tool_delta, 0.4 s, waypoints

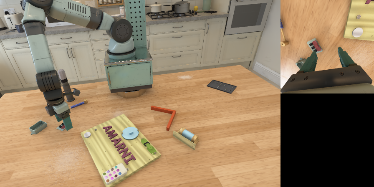R -380 511 586, -6 100 6, 74 9 -67, 69. Camera 575, -4 54 84, 100 7 0

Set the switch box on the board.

R420357518490499475500
